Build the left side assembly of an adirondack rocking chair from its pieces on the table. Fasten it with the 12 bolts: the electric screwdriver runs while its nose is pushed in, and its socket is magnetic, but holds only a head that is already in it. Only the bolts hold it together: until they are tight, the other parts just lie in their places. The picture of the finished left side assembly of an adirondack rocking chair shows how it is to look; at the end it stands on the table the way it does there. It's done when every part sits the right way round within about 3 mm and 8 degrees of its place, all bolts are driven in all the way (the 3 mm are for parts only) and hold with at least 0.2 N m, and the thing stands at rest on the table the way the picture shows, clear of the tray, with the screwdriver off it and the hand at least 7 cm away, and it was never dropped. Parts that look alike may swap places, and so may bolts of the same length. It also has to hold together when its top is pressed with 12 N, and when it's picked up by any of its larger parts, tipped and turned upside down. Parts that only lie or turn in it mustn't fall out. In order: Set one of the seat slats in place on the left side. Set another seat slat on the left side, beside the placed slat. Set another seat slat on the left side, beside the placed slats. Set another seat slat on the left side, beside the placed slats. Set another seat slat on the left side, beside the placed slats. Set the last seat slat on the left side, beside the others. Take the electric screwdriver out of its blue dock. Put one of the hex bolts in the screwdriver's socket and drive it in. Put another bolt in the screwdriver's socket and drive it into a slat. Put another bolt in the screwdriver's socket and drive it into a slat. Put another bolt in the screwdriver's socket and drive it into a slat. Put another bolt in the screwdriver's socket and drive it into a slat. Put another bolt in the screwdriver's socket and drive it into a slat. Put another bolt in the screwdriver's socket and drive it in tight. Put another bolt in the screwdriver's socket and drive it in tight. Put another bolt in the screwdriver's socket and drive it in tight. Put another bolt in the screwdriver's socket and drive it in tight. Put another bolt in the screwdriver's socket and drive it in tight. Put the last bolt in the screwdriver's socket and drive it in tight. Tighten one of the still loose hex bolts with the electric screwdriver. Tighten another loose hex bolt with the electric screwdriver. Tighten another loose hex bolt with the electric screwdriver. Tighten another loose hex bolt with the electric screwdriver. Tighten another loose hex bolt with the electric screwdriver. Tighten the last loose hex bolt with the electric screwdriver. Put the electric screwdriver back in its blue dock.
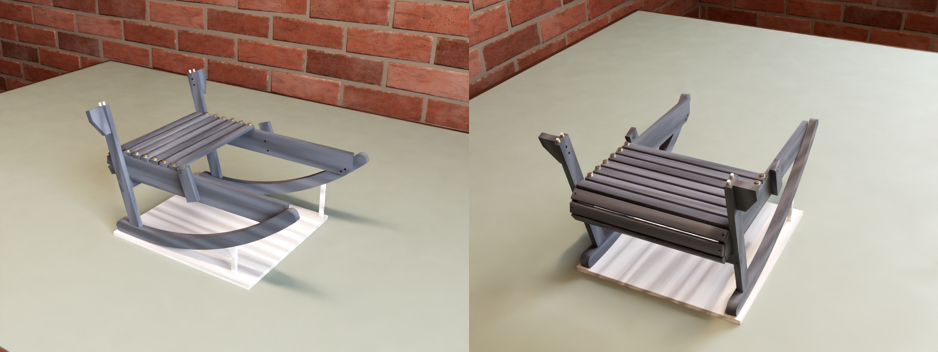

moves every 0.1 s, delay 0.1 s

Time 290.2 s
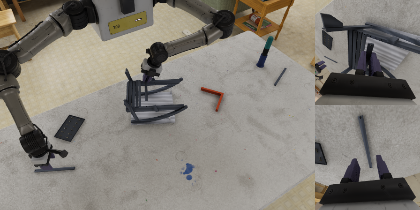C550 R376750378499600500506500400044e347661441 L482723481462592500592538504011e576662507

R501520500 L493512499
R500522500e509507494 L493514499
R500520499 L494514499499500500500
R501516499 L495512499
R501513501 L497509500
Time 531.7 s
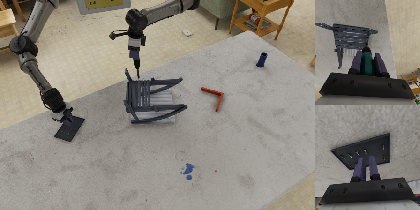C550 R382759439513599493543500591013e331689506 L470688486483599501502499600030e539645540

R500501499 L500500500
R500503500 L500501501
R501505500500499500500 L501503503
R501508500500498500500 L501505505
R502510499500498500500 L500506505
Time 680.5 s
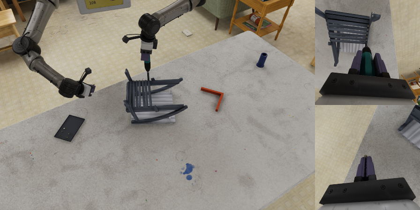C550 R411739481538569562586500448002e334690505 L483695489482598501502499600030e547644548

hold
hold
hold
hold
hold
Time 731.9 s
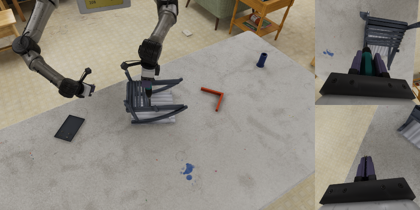C550 R411739481537568563586501449002e334689505 L485695444482598501501500600030e511646524

hold
hold
hold
hold
hold
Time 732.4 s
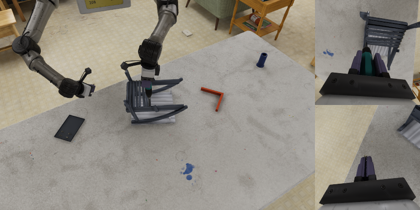C550 R411739481537568563586501449002e334689505 L485695444482598501501500600030e511646524

hold
hold
hold
hold
hold
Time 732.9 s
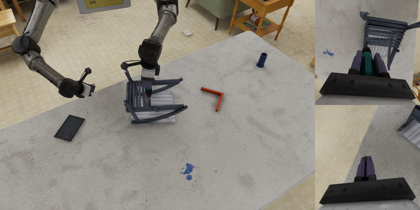C550 R411739481537568563586501449002e334689505 L485695444482598501501500600030e511646524

hold
hold
hold
hold
hold
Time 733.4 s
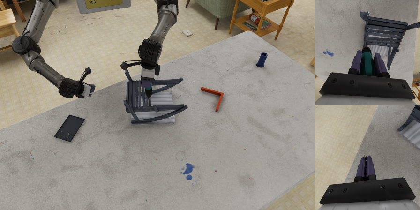C550 R411739481537568563586501449002e334689505 L485695444482598501501500600030e511646524

L499500503498500499500
L499500507495500499500
L500501510493500499500
L499501512492500498500e527493513
R500500500 L498502512491500498500
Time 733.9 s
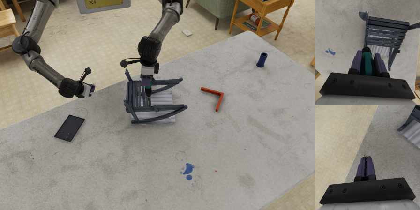C550 R411739481537568563586501449002e334689505 L484695448484598492501508600030e522645529

L499502513491500498500
L499503513491500498500
L499504513491500498500
L499504513491500498500
L498504512491500498500
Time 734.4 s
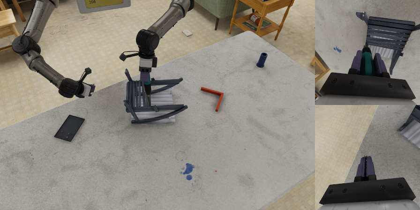C550 R411739481537568563586501449002e335689505 L483696455487596474502527596030e534643536

L499505511491500497500
L499505511491500498500
L500505510492499498500e510497509
L499505510492499498500
L500504509493500498500
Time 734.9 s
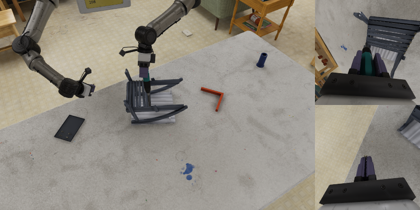C550 R411739481537568563586501449002e334690505 L482699461490590457503543590030e540642542

L500503506495500498500
L501500503
L501498502499499499500
L500496503
L497495505
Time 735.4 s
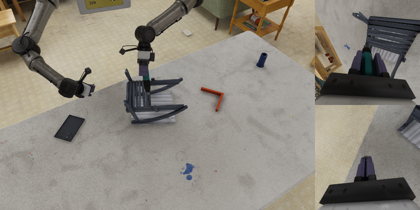C550 R411739481537568563586501449002e334689505 L482699464492587451503550587030e542642544

L491494509
L487493512
L488494511
L491495507
L495497503
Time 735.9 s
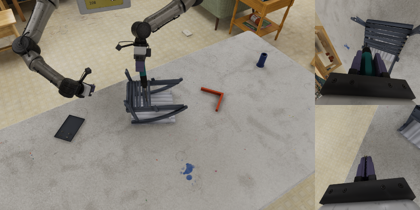C550 R411739481537568563586501449002e334689505 L477697469492587451503550587030e542641543

hold
hold
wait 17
L500499501
L497498502500501500500
L493498503500503500500
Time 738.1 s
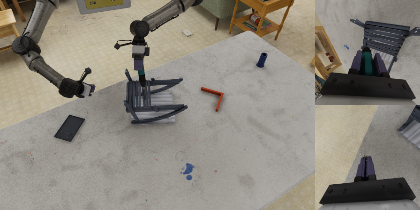C550 R411739481537568563586501449002e334689505 L476697470492587451503549587030e542641543

L487497504500505499500
L481496506501507499500
L473494509501510499500
L466493513501513499500e487492490
L462492516501514499500
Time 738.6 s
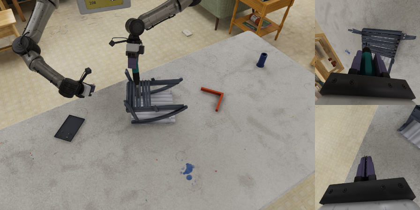C550 R411739481537568563586501449002e334689505 L465695474487588454516548586030e537639539

L462492518502514499500
L464492519502515498500
L466492519501515498500
L466494520501515499500
L465494523502516499500e482493490
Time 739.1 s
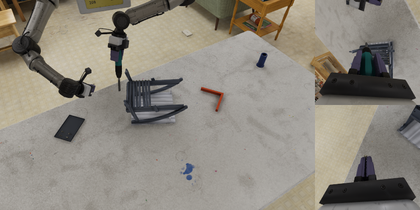C550 R411739481537568563586501449002e334689505 L445691484477590462541544580030e529636534

L465494525502516498500
L466495526501517498500
L470498525501516498500
L473501523501514499500
L478503517501511499500
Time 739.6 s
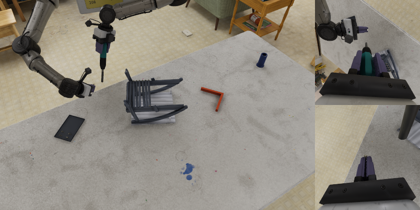C550 R411739481537568563586501449002e334689505 L427689498471592473565540565030e518633529

L484505511500508499500
L490506505500505500500
L494507501
L498504499
hold
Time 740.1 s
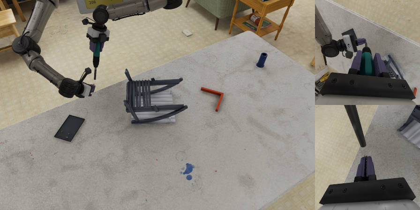C550 R411739481537568563586501449002e334689505 L420693502468592477572539558030e514636526

L500499500
hold
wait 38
L500500500
L499502499
L498505497e496500498
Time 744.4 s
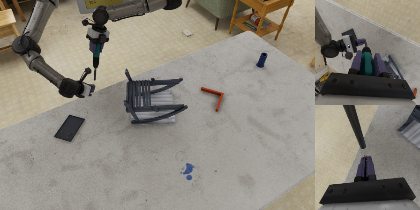C550 R411739481537568563586501449002e334689505 L420694502468592477571539558030e514636526

L497508496
L496509495
L497508497
R500499500 L499503498
L500501498
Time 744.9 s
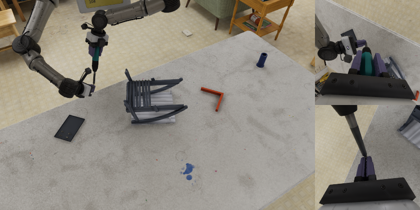C550 R411739481537568563586501449002e335688505 L418698500468592477571539558030e512638525

hold
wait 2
L501500500
hold
hold
L500500500
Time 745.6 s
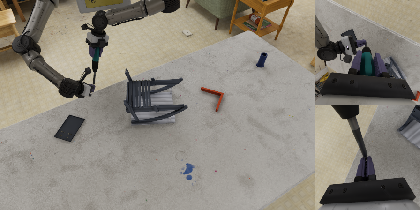C550 R411739481537568563586501449002e335688505 L419698500468592477571539558030e512638525

L499500499
hold
hold
L500500499
hold
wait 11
